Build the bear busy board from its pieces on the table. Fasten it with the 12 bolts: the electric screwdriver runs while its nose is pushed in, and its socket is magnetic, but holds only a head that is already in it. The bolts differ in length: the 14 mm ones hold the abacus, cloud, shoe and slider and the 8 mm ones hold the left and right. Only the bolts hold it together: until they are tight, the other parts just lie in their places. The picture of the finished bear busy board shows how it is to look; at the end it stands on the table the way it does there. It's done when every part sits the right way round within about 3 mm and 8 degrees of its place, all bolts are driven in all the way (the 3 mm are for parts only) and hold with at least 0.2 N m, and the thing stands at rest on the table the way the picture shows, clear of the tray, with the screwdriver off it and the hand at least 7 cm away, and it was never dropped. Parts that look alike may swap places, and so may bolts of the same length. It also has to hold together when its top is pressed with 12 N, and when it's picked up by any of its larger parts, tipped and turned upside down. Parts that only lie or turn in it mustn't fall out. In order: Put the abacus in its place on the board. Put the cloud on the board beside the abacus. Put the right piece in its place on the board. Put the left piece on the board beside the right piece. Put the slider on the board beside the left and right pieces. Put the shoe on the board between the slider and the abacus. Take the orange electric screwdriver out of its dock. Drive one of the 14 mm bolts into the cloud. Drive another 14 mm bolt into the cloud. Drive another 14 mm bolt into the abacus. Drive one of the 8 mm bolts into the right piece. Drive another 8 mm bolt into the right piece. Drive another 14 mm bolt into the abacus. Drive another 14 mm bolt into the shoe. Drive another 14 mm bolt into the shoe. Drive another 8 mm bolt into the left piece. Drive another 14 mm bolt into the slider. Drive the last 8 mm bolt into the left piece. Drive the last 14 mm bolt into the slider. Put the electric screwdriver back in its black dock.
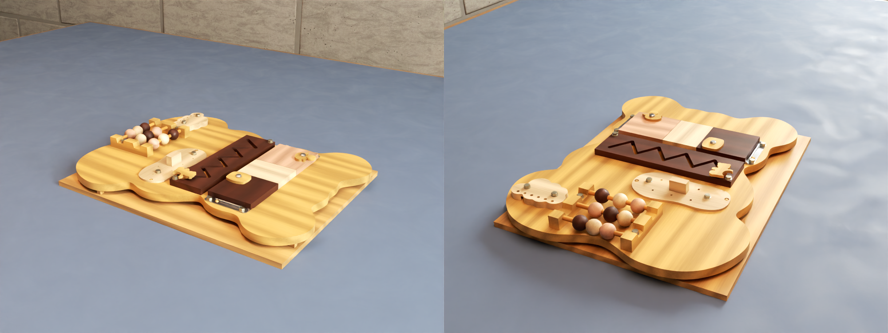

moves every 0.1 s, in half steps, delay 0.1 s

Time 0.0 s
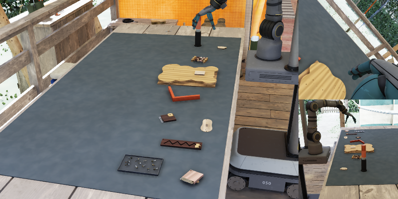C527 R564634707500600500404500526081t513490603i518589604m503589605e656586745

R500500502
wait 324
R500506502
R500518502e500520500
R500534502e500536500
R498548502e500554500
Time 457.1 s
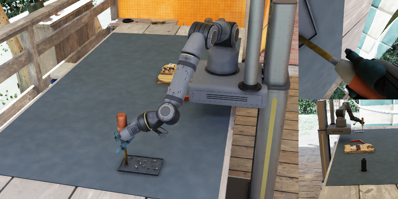C527 R464676533433539563435511424000t557580566i517527569m504520558e544601574

R483500476500474502500
R484500478498478502500
R487500485498484502500
R490500492
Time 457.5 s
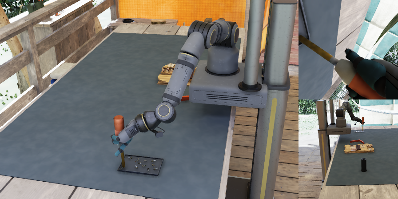C527 R460676528424539552448511416000t557580566i517526569m504520558e543600574

R491500496
R492500498
R494498501500500500500
R496496501
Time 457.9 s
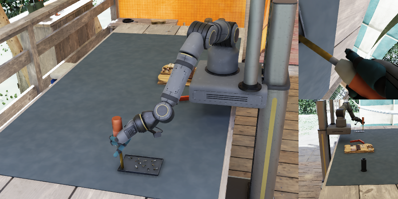C527 R459676527423540550450511414000t557579566i517526569m504520558e543601574

R498494502
hold
hold
hold
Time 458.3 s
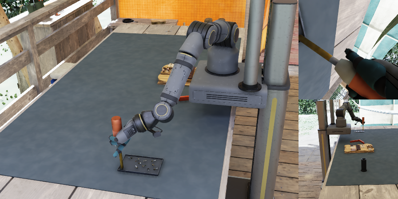C527 R459675527423539550450511414000t557579566i517526569m504520558e543601574

hold
hold
hold
hold
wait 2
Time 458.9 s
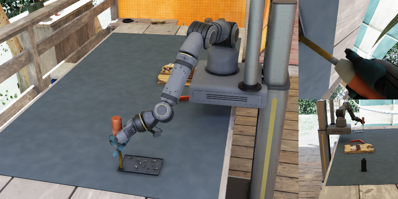C527 R459675527423539550450511414000t557579566i518526569m504520558e543601574

hold
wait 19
R502496502
R503492505
R505486507498500500500
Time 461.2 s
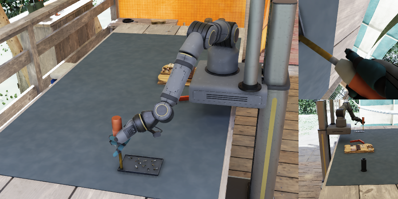C527 R459675527423539550450511414000t557579566i518526569m504520558e543601574

R503478513494500499500
R500476520486498497500
R493476533474498497500
R488480545465498492500
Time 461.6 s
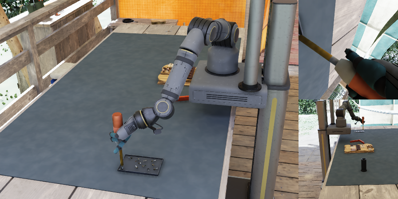C527 R459672528423541548450508414000t557579566i518526569m504520558e543596575

R485482550459498491500
R482482554457498489500
R483482552456498486500
R481484549456498484500
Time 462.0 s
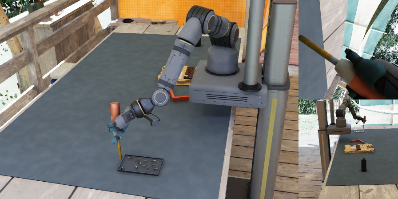C527 R457670536424554536451490413000t557579566i518526569m504520558e542587580

R480488547457496483500
R478496544457496481500
R477504542458496479500
R478512538458498477500
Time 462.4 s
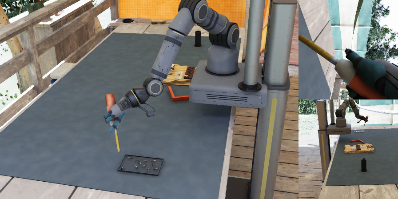C527 R454668544430569518451472417000t557579566i518526569m504520558e536581590

R476520534460498475500
R477524530461498473500
R478528528463498472500
R480530524466498468500
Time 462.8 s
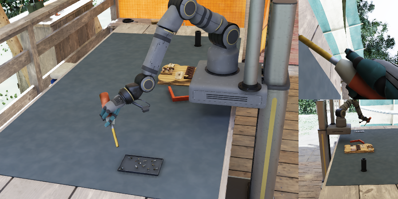C527 R450672549441580499447460426000t557579566i518526569m504520558e527582601

R481532521469498465500
R484532517471500463500
R486532516473500462500
R493532515476502460500
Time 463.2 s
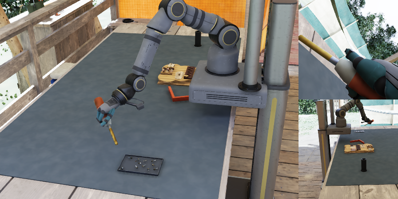C527 R447679552458589482438458434000t557579566i518526569m504520558e519587612

R497530514480504459500
R499528512484506458500
R504526511487508456500
R508524512491510457500
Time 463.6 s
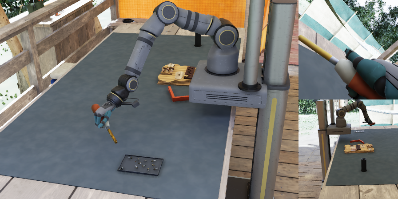C527 R447685554481594471427467440000t557579566i518526569m504520558e513594623

R514520513493512456500
R520518512495514456500
R524516513497516456500
R526512512501518459500
